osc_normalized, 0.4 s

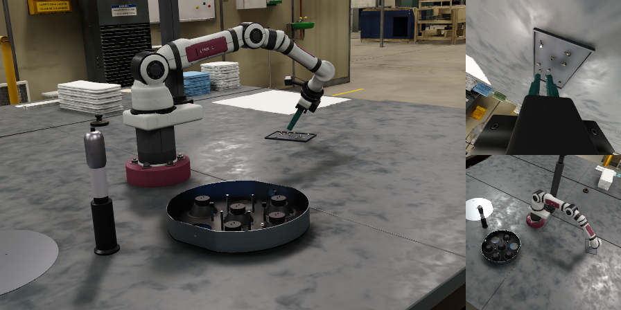R -25 550 42, -62 6 -78, 34 -88 -34, 12. Camera 1169 -741 435, -73 63 -27, 66 75 -5

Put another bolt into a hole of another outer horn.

[-0.005, -0.022, -0.059, -0.361, 0.517, -0.476, 0.72]
